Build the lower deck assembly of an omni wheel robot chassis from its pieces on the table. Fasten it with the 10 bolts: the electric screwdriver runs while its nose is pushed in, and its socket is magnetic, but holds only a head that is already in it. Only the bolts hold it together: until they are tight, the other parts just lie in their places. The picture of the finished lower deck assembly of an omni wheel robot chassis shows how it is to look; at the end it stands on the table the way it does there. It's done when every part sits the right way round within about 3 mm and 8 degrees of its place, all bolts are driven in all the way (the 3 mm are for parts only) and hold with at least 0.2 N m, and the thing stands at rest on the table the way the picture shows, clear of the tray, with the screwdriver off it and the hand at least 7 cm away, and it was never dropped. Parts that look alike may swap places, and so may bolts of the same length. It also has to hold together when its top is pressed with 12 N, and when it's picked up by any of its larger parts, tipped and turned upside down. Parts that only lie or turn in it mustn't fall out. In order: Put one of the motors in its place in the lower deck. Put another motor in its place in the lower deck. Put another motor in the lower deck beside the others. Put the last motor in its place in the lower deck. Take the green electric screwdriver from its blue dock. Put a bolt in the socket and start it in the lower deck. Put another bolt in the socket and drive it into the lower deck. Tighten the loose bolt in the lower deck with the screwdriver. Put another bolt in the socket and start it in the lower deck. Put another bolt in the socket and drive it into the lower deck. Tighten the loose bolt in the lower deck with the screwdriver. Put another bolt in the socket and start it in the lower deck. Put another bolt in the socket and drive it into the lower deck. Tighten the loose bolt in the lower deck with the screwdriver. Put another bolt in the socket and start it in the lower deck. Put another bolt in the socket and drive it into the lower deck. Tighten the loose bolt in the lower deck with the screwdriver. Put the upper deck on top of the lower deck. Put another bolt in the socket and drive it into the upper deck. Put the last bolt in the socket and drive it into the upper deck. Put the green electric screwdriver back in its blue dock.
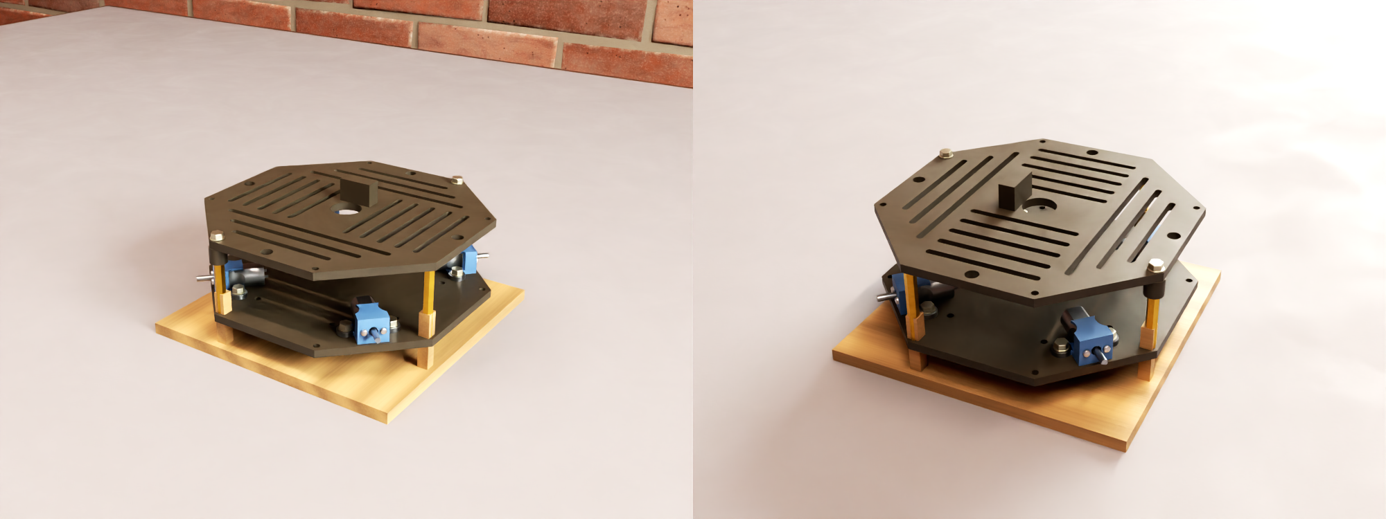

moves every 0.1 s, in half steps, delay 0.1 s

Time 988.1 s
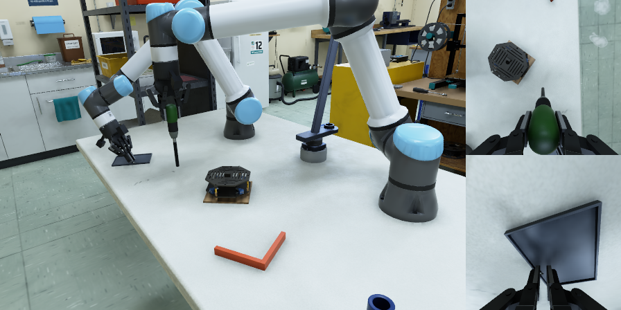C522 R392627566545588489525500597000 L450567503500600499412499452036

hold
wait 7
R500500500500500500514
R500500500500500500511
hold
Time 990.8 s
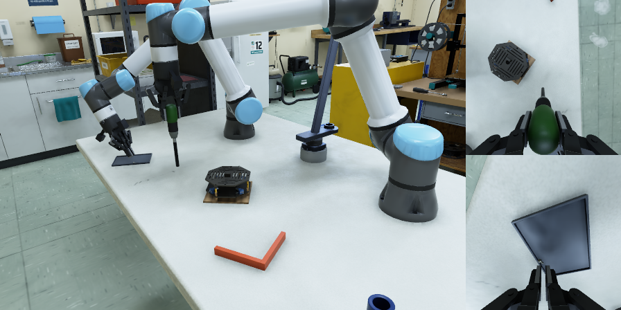C522 R393621566539591490525500597006 L450567503500600499412499452036

hold
hold
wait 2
R502500501
hold
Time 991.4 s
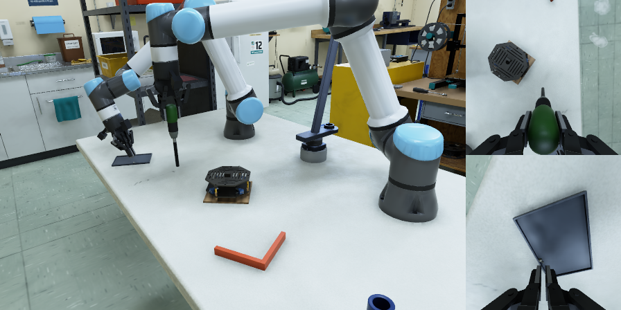C522 R394622565536593491525500597006 L450567503500600499412499452036

hold
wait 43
R498498499500506503500
R500494497501516506500
R500490497503530509500
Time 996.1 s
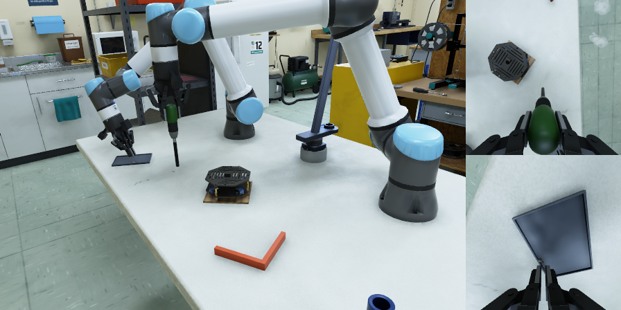C522 R394621565535593490528500596006 L450567503500600499412499452036

R496488495505542513500
R496486492507550515500
R497484491510552514500
R499484492511552512500
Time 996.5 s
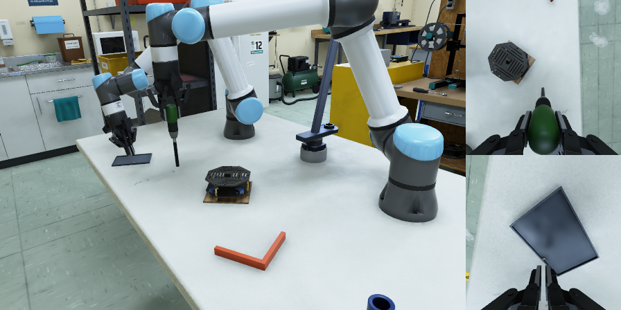C522 R393618564519597485562500578006 L450567503500600499412499452036

R497484493511554512500
R497484493512552511500
R497484493513552509500
R499484494516552509500
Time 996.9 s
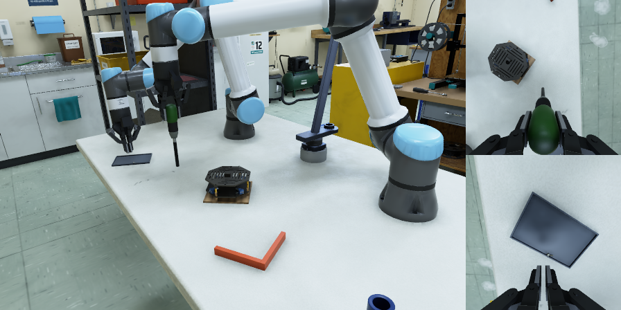C522 R393615562507599488586500552006 L450567503500600499412499452036

R499484494517552507500
R498486496514546505500
R498490496510534502500
R500494497507522500500
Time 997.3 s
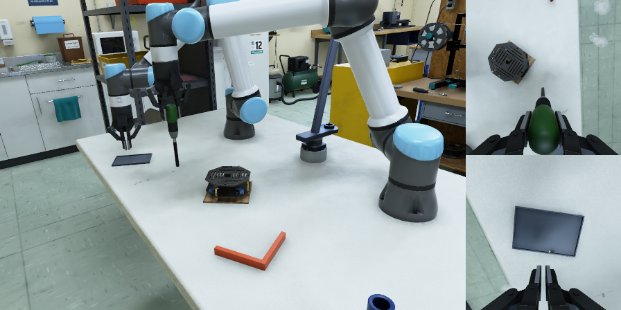C522 R392612561499600497598501517006 L450567503500600499412499452036

hold
R500498500502502501500
hold
hold
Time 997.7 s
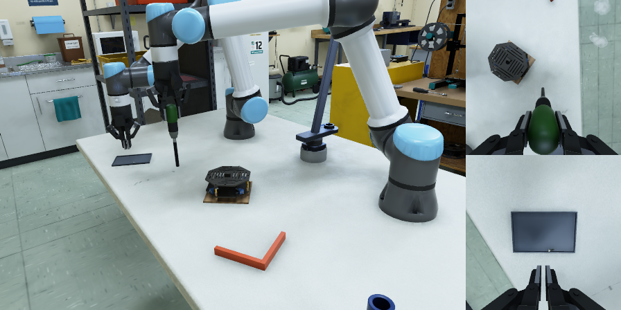C522 R392611561499600500599501510006 L450567503500600499412499452036

hold
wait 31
R500504500500510500500
R499508502500526500500
R499510502500542500500
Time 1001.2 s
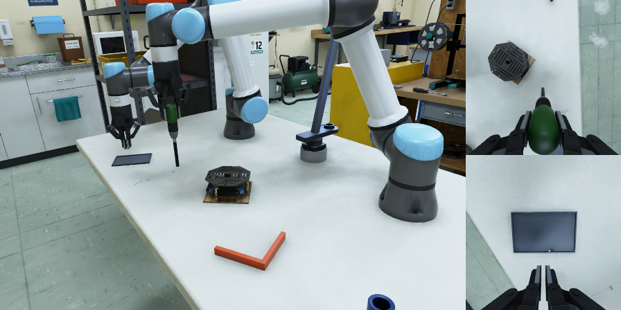C522 R392612561499600500600501505006 L450567503500600499412499452036

R499514502500552500500
R500516503500558500500
R500516503500560500500
R499514502500560500500
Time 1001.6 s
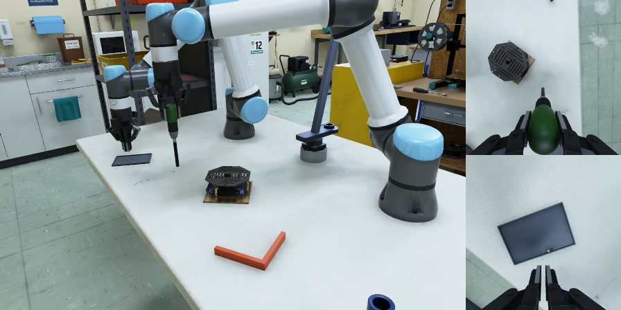C522 R392615562499600500594501465006 L450567503500600499412499452036

R499516502500560500500
R500516503500560500500
R500514503500560500500
R499514502500560500500
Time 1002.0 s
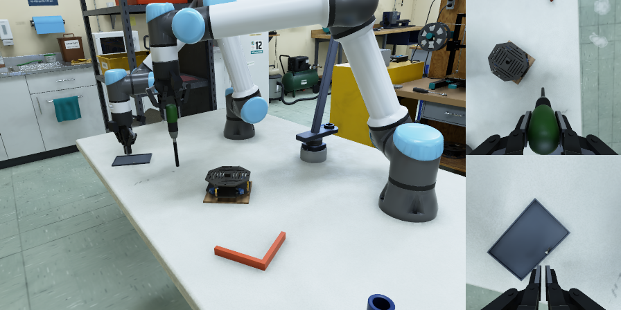C522 R392618562499600501568501426006 L450567503500600499412499452036

R499514502500558500500
R499512502500550500500
R499508502499538502500
R500506500500522500500
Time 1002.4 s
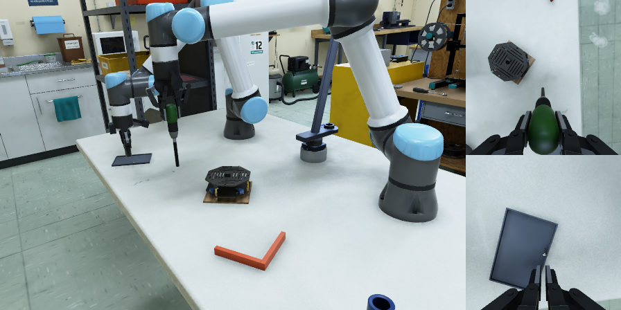C522 R392621563498600501530501405006 L450567503500600499412499452036

R502502501500508500500
hold
R500500500
hold
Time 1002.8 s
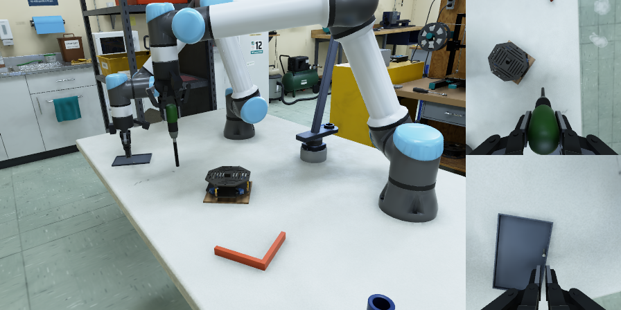C522 R392621563498600501527501404006 L450567503500600499412499452036

hold
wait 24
R504502501
R513510502
R518518503
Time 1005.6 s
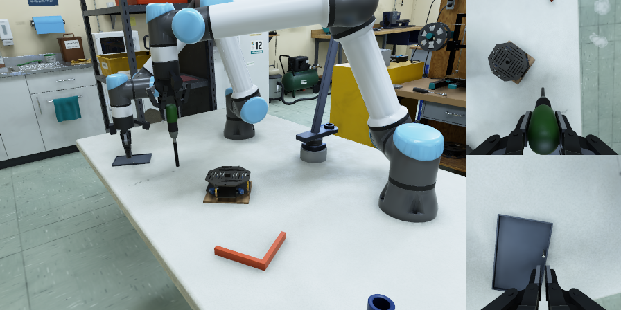C522 R393622563499600501527501404006 L450567503500600499412499452036

R513520502
R508516503
R503508502
hold
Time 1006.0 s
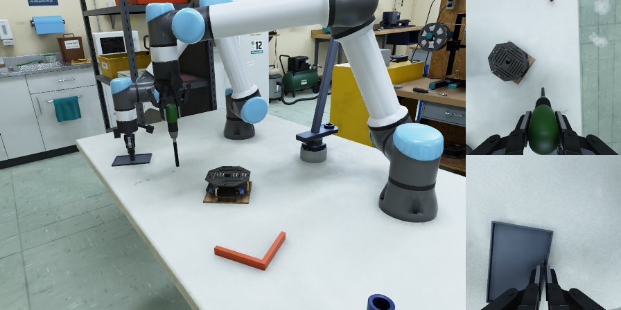C522 R395626563498600501527501404006 L450567503500600499412499452036

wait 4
R500502500
hold
R500502500
R500502500
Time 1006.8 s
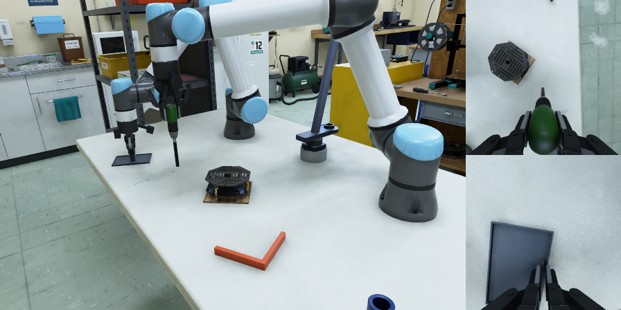C522 R395626563498600501527501404006 L450567503500600499412499452036

R500504500
R500504500
R500504500
hold
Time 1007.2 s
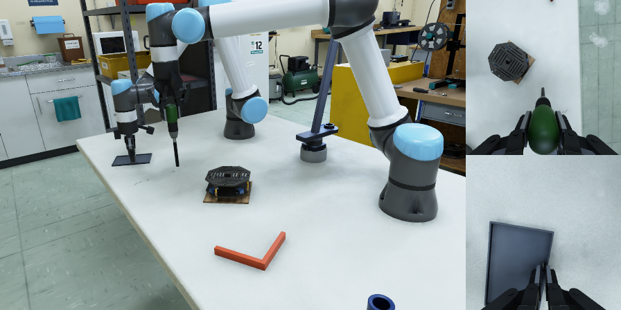C522 R395627563498600501527501404006 L450567503500600499412499452036

R500502500
R500502500
R500502500
hold
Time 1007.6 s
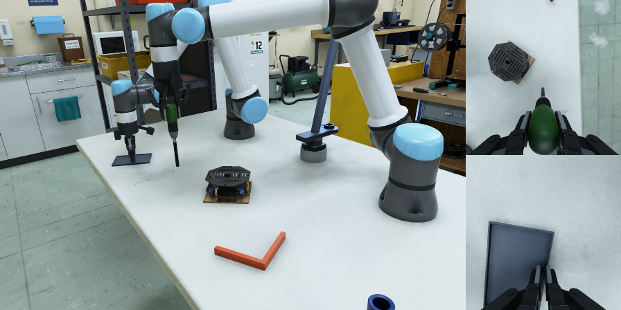C522 R395627563498600501527501404006 L450567503500600499412499452036

hold
hold
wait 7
R500498500
R500488500
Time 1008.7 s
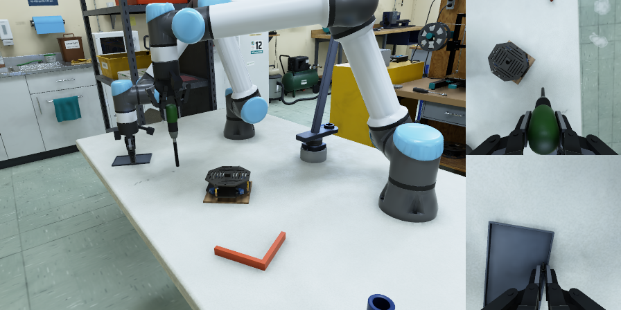C522 R395627563498600501527501404006 L450567503500600499412499452036

R500476500
R500478500
hold
R500506500
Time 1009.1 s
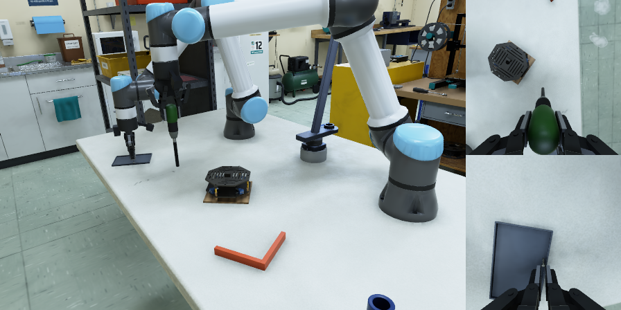C522 R395623563498600501527501404006 L450567503500600499412499452036

R500518500
R500514500
hold
R500500500
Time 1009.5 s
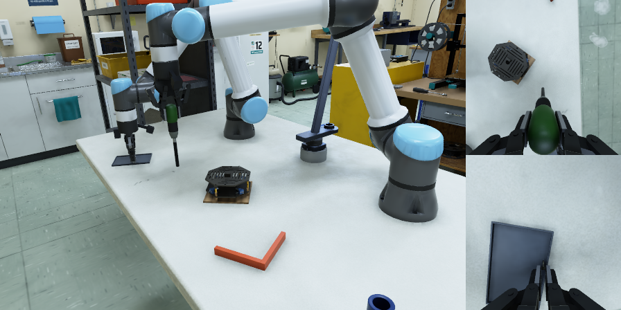C522 R395626563498600501527501404006 L450567503500600499412499452036

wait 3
R500502500
hold
R500502500
R500502500
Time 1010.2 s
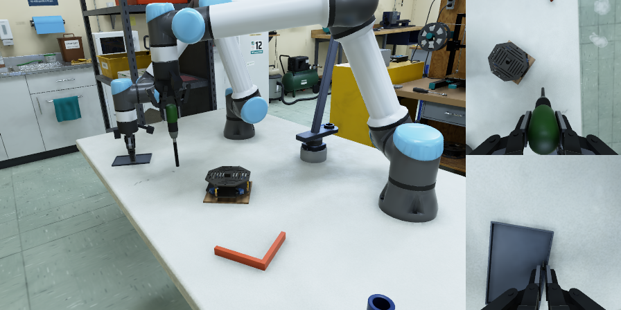C522 R395626563498600501527501404006 L450567503500600499412499452036

R500504500
hold
R500502500
R500502500
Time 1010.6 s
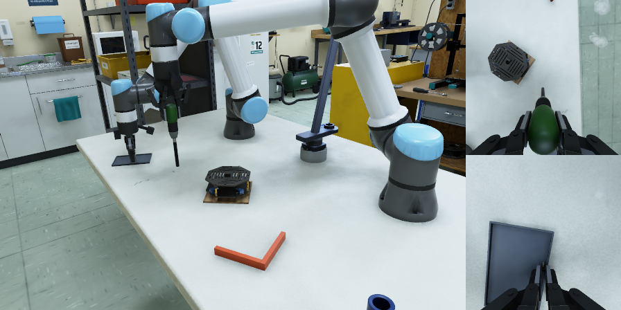C522 R395627563498600501527501404006 L450567503500600499412499452036

R500504500
hold
R500502500
R500500500
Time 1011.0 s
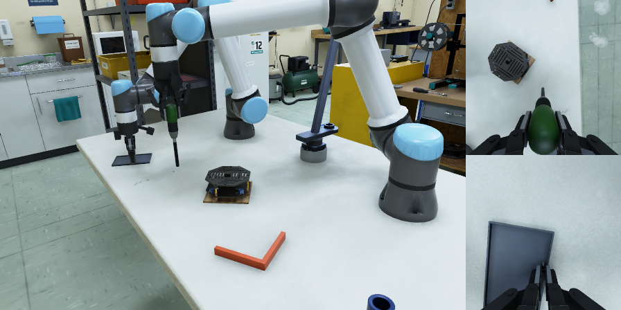C522 R395627563498600501527501404006 L450567503500600499412499452036

hold
hold
hold
hold
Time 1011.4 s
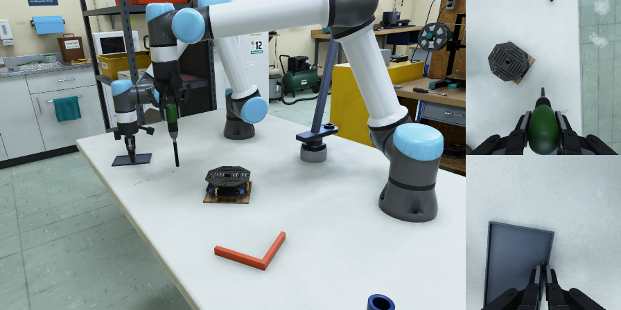C522 R395627563498600501527501404006 L450567503500600499412499452036

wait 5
R500500507
R498500513
R500500517
R500500517
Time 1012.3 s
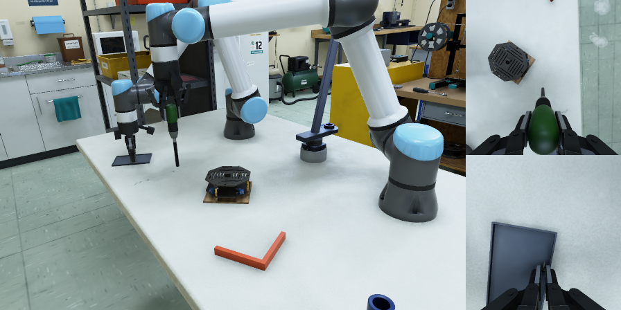C522 R395627565498600501527501404006 L450567503500600499412499452036

R499500519
R499500519
R499494512
R499486504
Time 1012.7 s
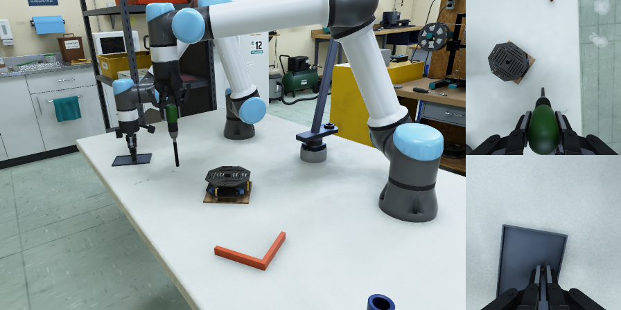C522 R395627569498600500527501404006 L450567503500600499412499452036

hold
R500496500
hold
hold
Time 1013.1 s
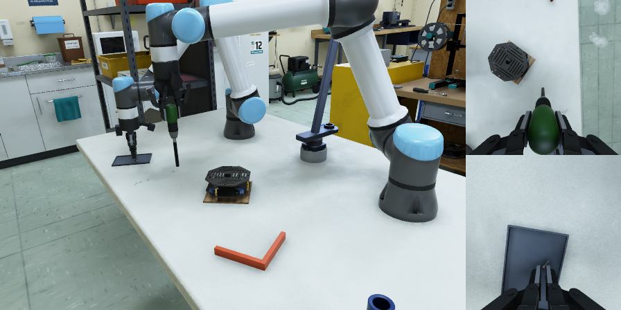C522 R395625569498600501527501404006 L450567503500600499412499452036

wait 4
R500492500
R500480500500498500500
R500478500500490500503
R500484500500474500500
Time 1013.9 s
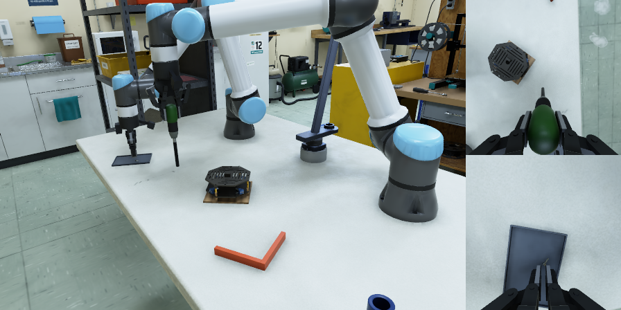C522 R395622569498600501530501405008 L450567503500600499412499452036

R502494501499458502500
R502498501499446502500
R502500501499440502500
R503500500499438502500
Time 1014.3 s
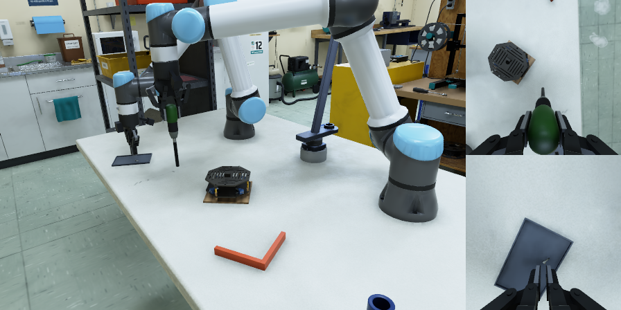C522 R395621570497600499564501423008 L450567503500600499412499452036

R503502500499438502500
R502502501499438502500
R502500501497438500500
R503500500497438500500
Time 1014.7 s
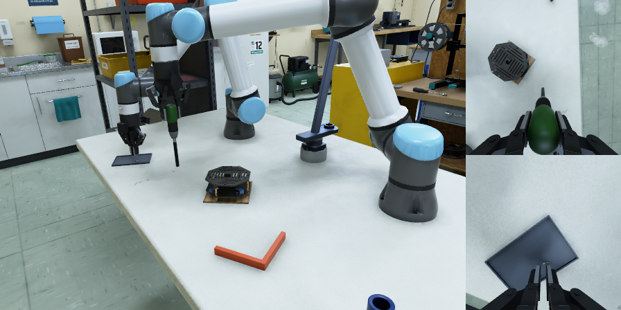C522 R396621570498600497592501461008 L450567503500600499412499452036

R503500500497438500500
R503500500497438500500
R503500500497438500500
R502500501498438499500
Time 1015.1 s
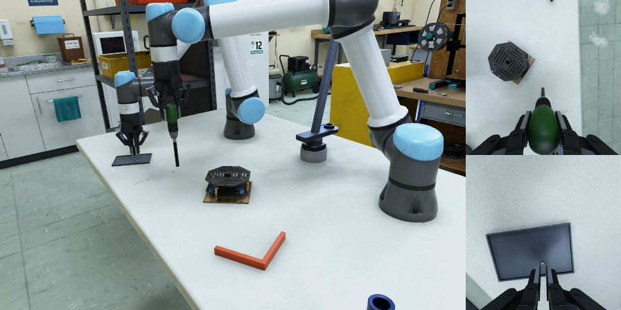C522 R396622570499600495600501508008 L450567503500600499412499452036

R502500501498438499500
R504502501498438499500
R504502501498438499500
R502500501498438499500
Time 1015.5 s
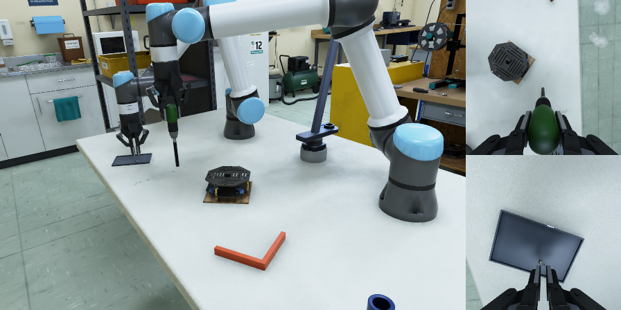C522 R397622570503600495585500553008 L450567503500600499412499452036

R502500501498438499500
R503500502498440499500
R503500502498440499500
R503502500498438499500
